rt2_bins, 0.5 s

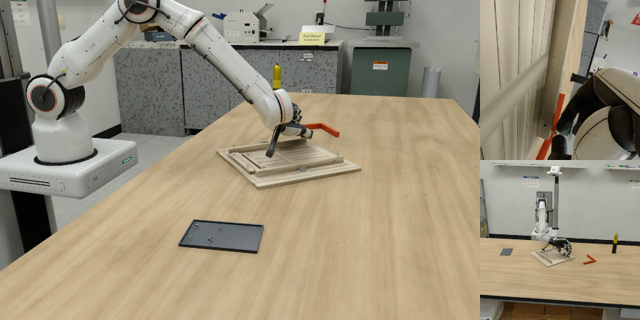R 692 341 803, 59 67 -45, -76 65 -1, 0, tips 24 52 155, 26 81 157, 9 62 106, -14 57 94, -30 55 84. Base. Camera 858 -901 1167, -28 90 -34, 96 29 -1

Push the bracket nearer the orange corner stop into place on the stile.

0 126 123 153 128 128 128 254 128 128 128 128 128 128 128 128 128 128 128 128 128 128 128 128 128 128
